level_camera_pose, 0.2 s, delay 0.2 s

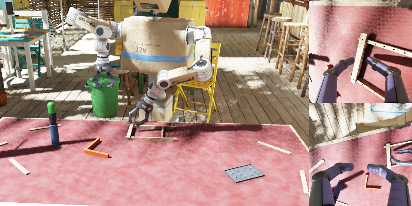R -273 607 1727, 0 100 0, 95 0 -32, 27, tips 0 -22 130, 0 21 130. L -104 776 1638, -50 87 3, 85 48 21, 27, tips 0 22 146, 0 -21 147. Base. Camera 828, 0 37 93, 100 0 0
R432652682500600500595500468027t500500500i500500500 L474694660450587503585548521027t500500500i500500500 B500500500

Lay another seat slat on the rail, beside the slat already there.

L475692657450587503558531576050t500512500i500487500
